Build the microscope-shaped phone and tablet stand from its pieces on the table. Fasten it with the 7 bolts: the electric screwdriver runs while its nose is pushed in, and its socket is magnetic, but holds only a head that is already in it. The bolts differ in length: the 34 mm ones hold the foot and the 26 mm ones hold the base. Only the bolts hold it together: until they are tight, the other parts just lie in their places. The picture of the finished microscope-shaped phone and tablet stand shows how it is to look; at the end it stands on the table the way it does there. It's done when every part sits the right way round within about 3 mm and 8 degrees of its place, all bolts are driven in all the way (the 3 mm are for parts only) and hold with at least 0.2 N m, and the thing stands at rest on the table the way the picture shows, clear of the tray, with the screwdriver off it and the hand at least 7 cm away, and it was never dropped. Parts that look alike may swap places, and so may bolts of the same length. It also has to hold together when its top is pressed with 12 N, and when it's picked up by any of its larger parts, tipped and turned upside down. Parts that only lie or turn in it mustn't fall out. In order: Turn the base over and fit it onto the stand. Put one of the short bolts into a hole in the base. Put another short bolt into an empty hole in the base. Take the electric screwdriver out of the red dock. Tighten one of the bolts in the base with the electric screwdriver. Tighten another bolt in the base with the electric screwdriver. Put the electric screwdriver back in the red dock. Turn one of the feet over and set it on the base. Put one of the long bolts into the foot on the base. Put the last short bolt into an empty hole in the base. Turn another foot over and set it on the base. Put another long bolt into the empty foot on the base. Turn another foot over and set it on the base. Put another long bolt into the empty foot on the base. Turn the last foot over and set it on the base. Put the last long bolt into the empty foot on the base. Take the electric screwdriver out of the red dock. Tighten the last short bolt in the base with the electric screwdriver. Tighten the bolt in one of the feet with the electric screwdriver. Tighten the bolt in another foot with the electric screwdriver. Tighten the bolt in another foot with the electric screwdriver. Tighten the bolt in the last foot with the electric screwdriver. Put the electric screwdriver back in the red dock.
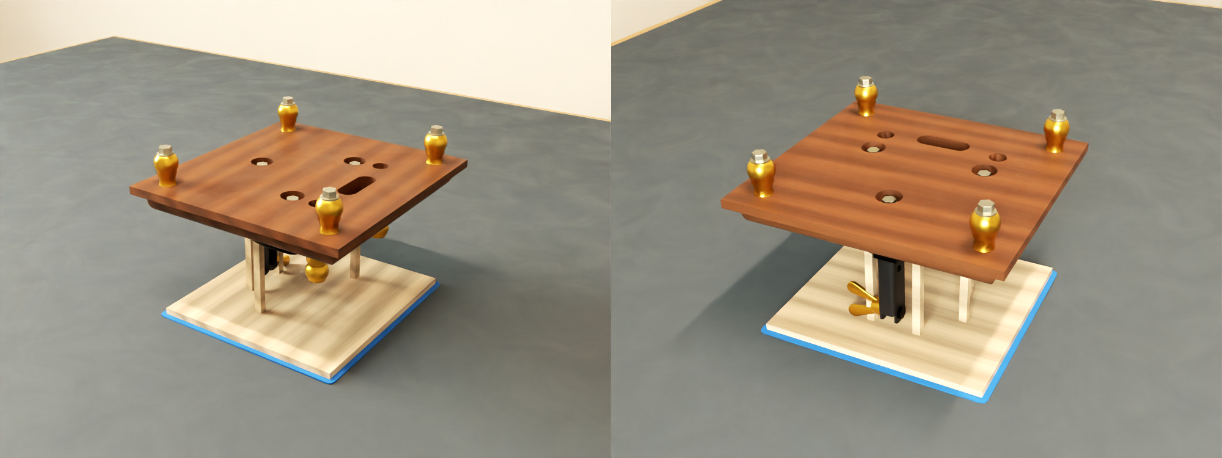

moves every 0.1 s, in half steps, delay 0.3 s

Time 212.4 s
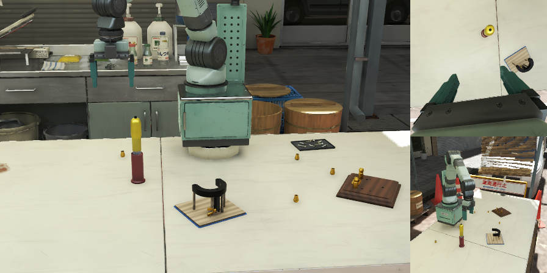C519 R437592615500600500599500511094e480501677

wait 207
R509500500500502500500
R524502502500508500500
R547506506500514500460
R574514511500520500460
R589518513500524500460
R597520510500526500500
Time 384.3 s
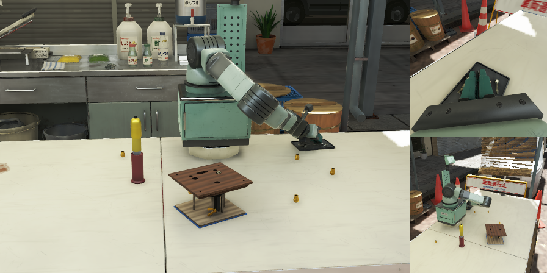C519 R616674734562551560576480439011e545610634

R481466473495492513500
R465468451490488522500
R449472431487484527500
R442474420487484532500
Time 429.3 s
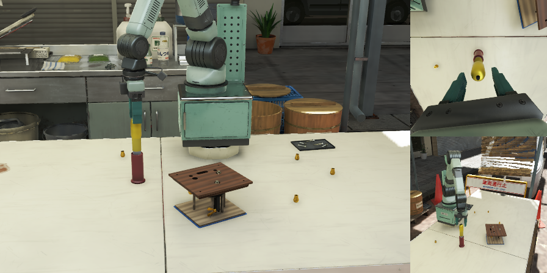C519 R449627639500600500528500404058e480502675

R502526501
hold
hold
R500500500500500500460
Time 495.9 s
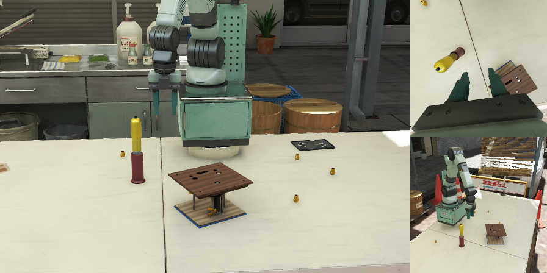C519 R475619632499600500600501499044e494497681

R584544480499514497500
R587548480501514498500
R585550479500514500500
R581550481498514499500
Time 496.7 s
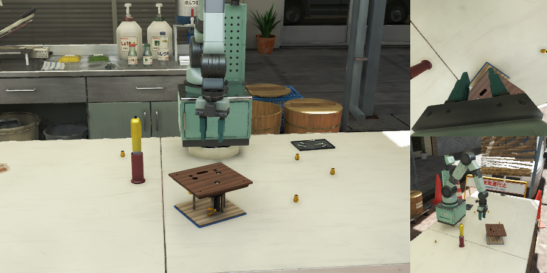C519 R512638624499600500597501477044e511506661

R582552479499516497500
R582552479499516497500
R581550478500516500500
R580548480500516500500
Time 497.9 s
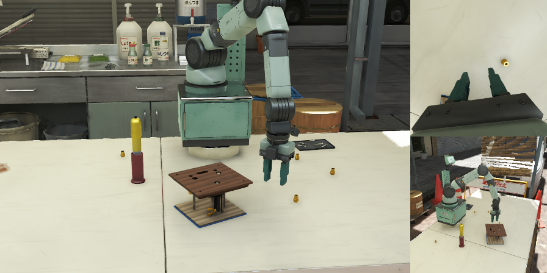C519 R559666612499600500585501447044e548535647

R500500500
hold
hold
hold
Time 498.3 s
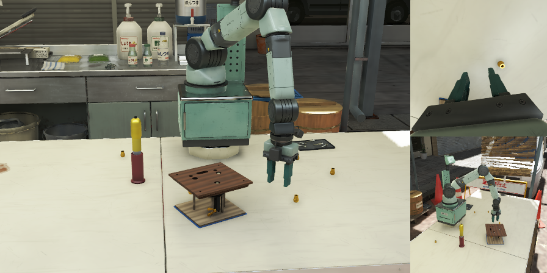C519 R561666612500600500584500445044e550535648

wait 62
R500500500500500500488
R505502498
R513502493
R522504489
R529506484
R538508480
R543510480
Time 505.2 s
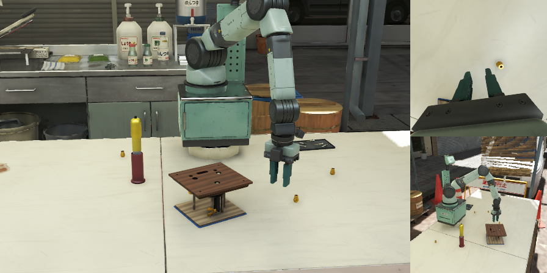C519 R563667611500600500584500445032e550536648

R539518483
R534524484
R521530491
R511532497
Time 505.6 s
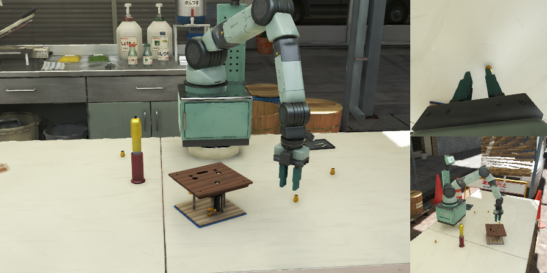C519 R570668608500600500584500445032e555540648

R504528500
R503518499
hold
hold
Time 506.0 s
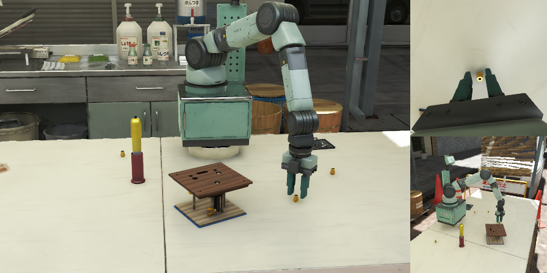C519 R575674606500600500584500445032e558547647

hold
hold
hold
hold
hold
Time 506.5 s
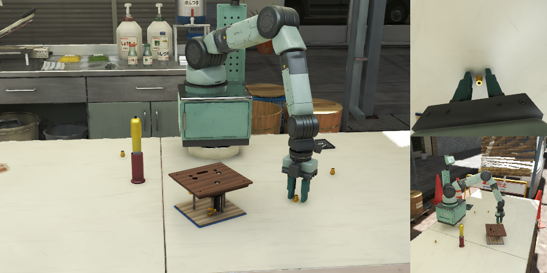C519 R575677606500600500584500445032e559549646

R500502500
R500504500
R500506500
R500508500
R498508499
R498508499
R500500500
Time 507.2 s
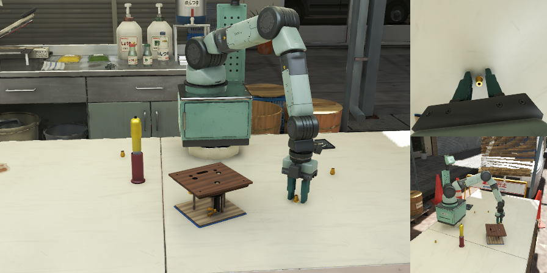C519 R575678606500600500584500445032e559550646

R500500500500500500500
hold
hold
hold
hold
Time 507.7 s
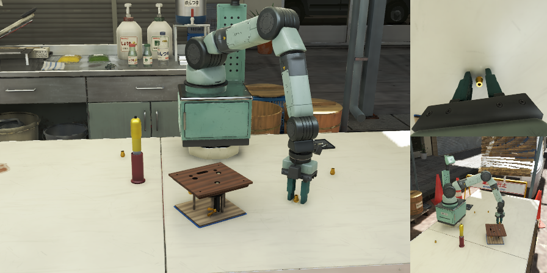C519 R575678606500600500584500445032e559550645

hold
hold
R500500500500500500468
hold
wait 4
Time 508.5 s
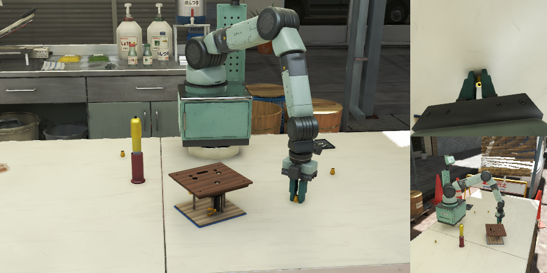C519 R575678606500600500584500445016e559550645

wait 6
R498498499504500497500
R498496499511500492500
R500494500524500486500
R502492501535500478500
R502490501543500471500
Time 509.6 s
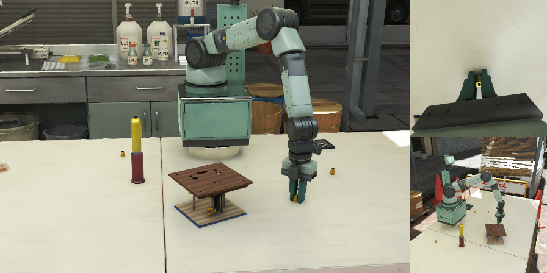C519 R575678605501600502584500445016e558550645

R501490503546500466500
R501492503549500465500
R500494500553500466500
R502494501554500464500
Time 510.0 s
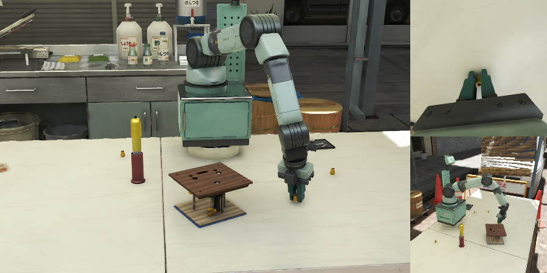C519 R575676606517595527584501445016e544554634

R500496500552500465500
R498496499544500470500
R498498499530500478500
R498500499517500489500
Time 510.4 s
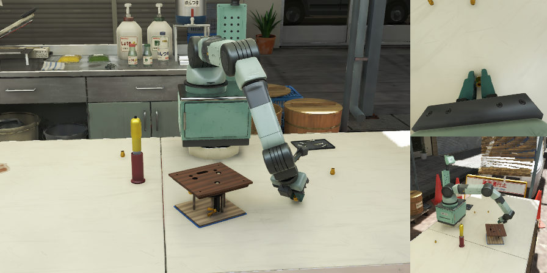C519 R575675606538571559584500445016e529571624

R499500502507500495500
hold
hold
hold
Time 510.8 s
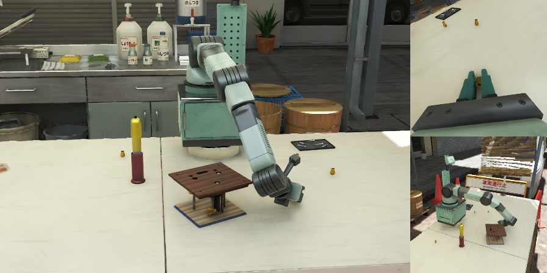C519 R575674605546553571584500445016e524590622

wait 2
R500502500
R501504498
R503506499
R503506499
R500506500500502500500
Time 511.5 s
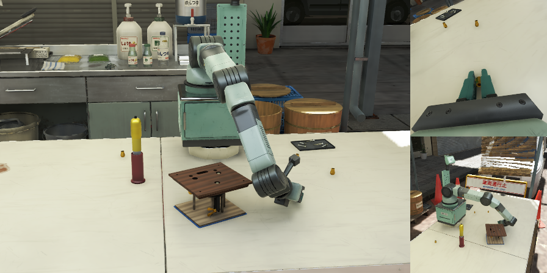C519 R575674606546553571584500446016e524591622

R500500500
R500500500499500502500
hold
hold
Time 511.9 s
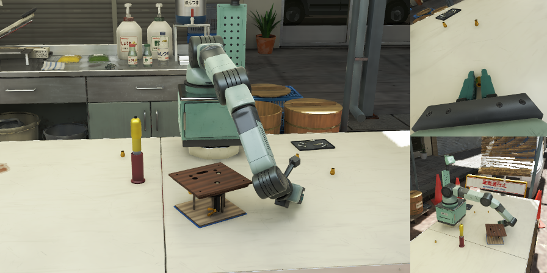C519 R575675606546553571584500445016e524592622

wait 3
R500500500500500500515
R500500500500500500505
hold
hold
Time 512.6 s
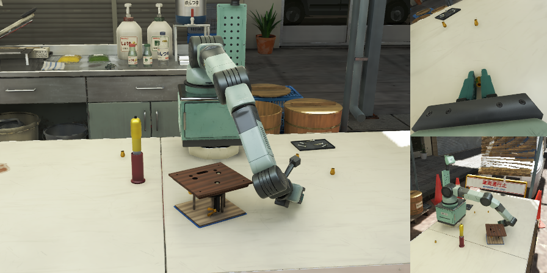C519 R575675606546553571584500445016e524592622

hold
hold
hold
hold
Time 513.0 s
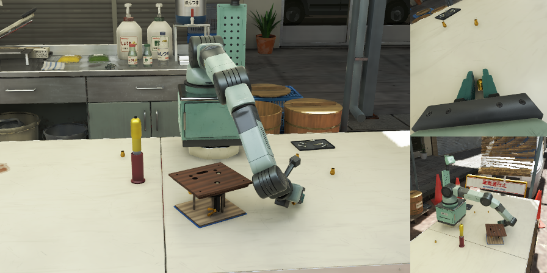C519 R575675606546553571584500445021e524592622

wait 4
R500498500
R500494500
R500486500496500503523
R500480500487500507500
R501482503475500516500
R501486503464500524500
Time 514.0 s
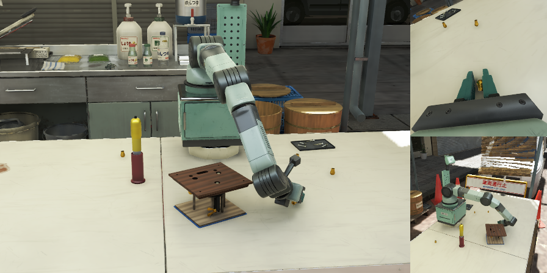C519 R575674606546553571584500445021e524591622

R499490502456500530500
R498490499449500534500
R499492497447500534500
R496496495448502535500
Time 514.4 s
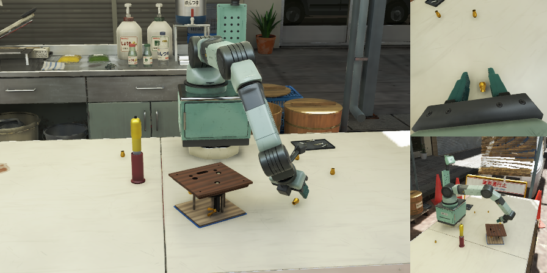C519 R575671606538572558584500445044e527574623

R495500493451502535500
R494502490452500533500
R494502490452498533500
R494502490452500533500
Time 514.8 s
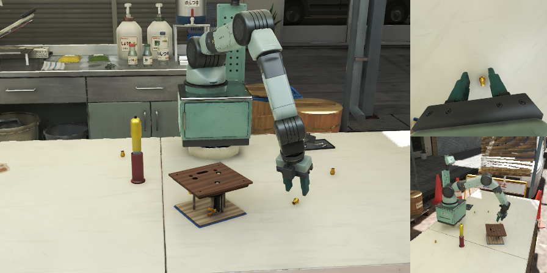C519 R575670606517595526583500444044e539551633

R496500491457500529500
R497500494469500519500
R498500495483500511500
hold
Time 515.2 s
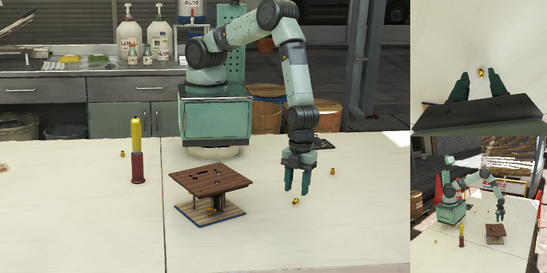C519 R574670603495600492583500445044e558544649

hold
hold
hold
hold
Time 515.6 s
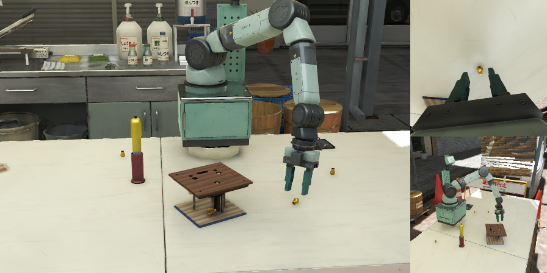C519 R573670603488597481583499445044e568545658

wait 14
R500500500500500500488
R500504500500502500500
R500512500499506502500
R503520499501508503500
R505528498502508501500
R504526497500508500500
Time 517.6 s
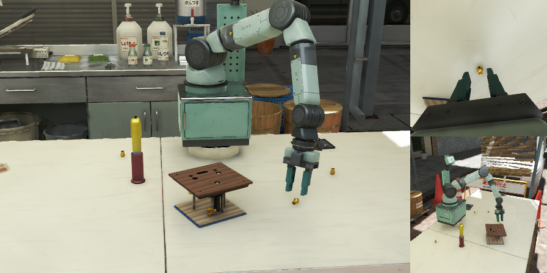C519 R573670603488597481583499444032e569545658

R503518499
R503508499
hold
R500500500
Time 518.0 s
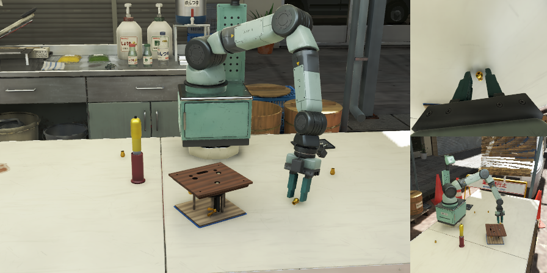C519 R574675602486597482579500439032e571551658

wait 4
R500502500
R500504500
R500506500
R500506500
R500506500
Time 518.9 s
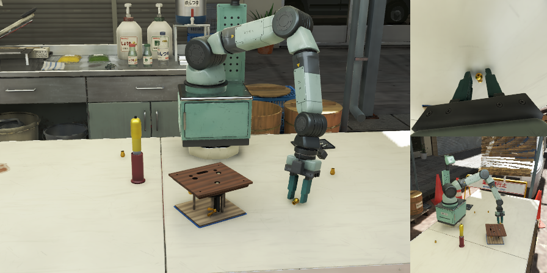C519 R574676602486597482579500439032e571552658

R500506500
R500500500
hold
hold
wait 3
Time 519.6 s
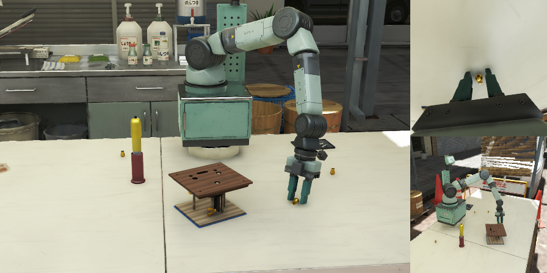C519 R574677602486597482579500439032e572553658

hold
hold
R500500500500500500468
hold
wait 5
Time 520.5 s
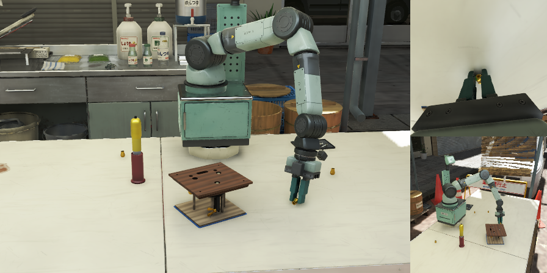C519 R574677602486597482579500439016e572553658

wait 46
R500498500
R500488500
R497476501502500497500
R487464502508504490500
R474458506514510483500
R456454510521514470500
R443452512527518460500
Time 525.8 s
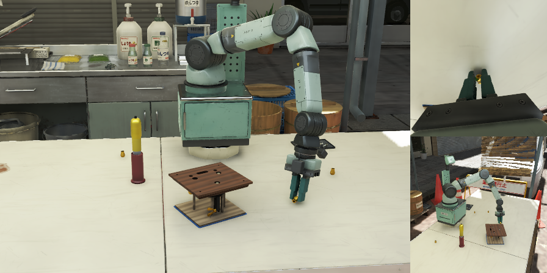C519 R574675602487598482580500439016e571550658

R435444514529518456500
R431438517529518456500
R429436516528518458500
R428436515527516460500
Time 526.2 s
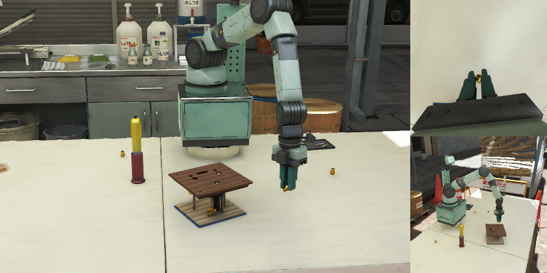C519 R566666604505600496573494432016e548537646

R427440512526516462500
R428448510525516463500
R425452511528516463500
R421456511530516459500
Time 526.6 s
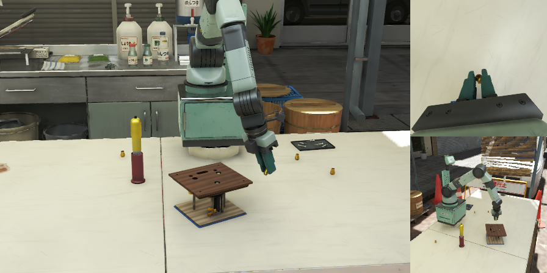C519 R551652608534593513560488421016e512528638

R421468511529518456500
R423482510529518456500
R426500509529520456500
R441514508526516462500
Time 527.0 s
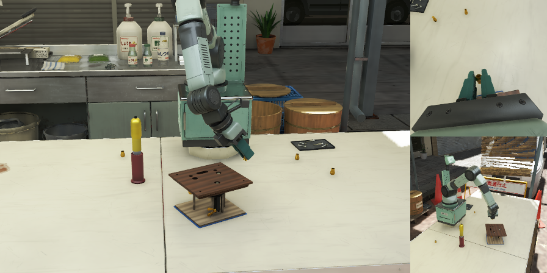C519 R535642610560576524547490413016e487529639

R458522506521512470500
R475520504515508481500
R485514503509506489500
R493508501503504495500
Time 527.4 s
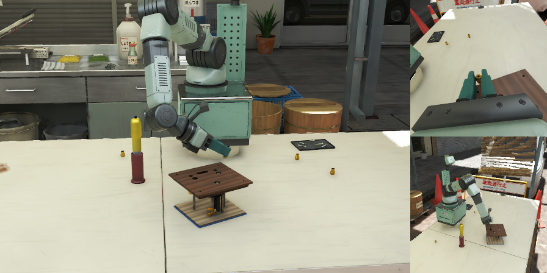C519 R520641612583549527533496406016e467542638

hold
hold
hold
hold
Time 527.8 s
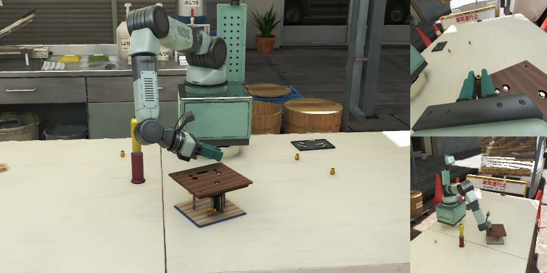C519 R516644612588539526528500404016e461550637

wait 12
R500502500
R500504500
R500506500
R502508501
R502508501
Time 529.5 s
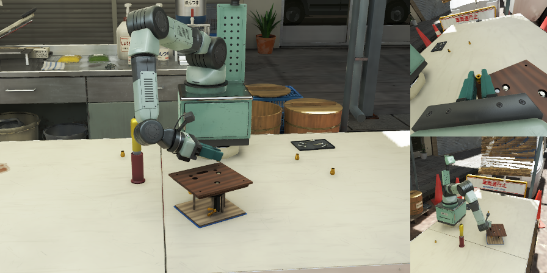C519 R516644612588539526528500404016e461550637

R501508498
R499508497
R500508500
R499506502
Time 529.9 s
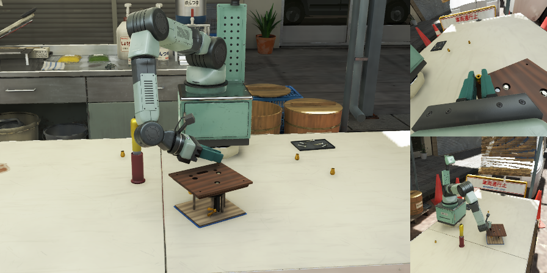C519 R516646612588539526528500404016e461551636

R500506500
R500506500
R500500500
hold
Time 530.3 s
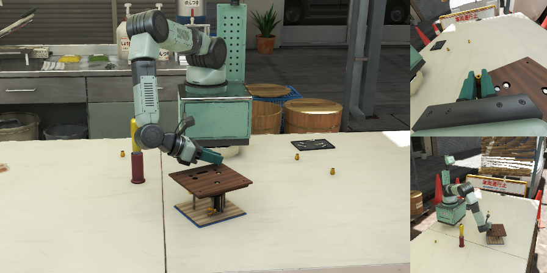C519 R516647612588539526528500404016e461553636

hold
hold
hold
hold
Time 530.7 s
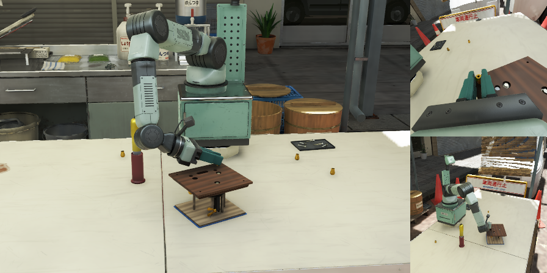C519 R516647612588539526528500404016e461553636

hold
hold
hold
R500500500500500500514
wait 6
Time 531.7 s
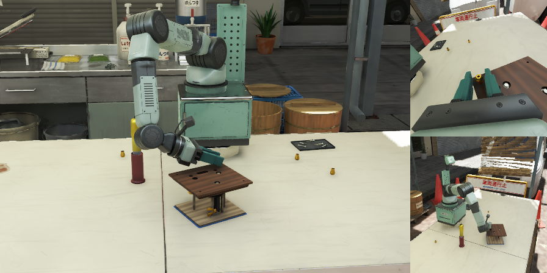C519 R516647612588539526528500404030e461553636

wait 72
R502496501
R502486501
R504476505500494500500
R511470513498486499500
R525472530496474503496
R538478551494458503500
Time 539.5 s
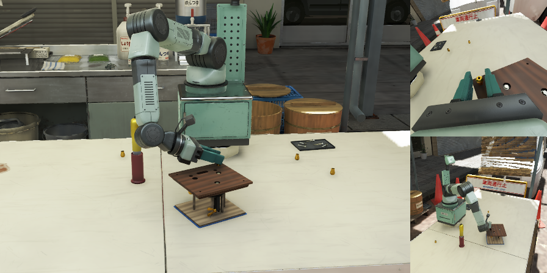C519 R516646613588539526528500404030e461552636

R551486569491446504500
R555496578489440503506
R558504585491440504500
R562510587491442504500
